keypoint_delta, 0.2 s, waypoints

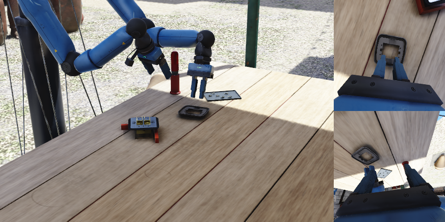R -41 575 1727, 34 87 36, -73 0 68, 82. L 106 670 1722, -16 91 -38, -92 -1 38, 24. Base. Camera 740, -1 39 92, 100 2 0

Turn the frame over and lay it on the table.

R500500500500500500500500500 L496519493 B500500500
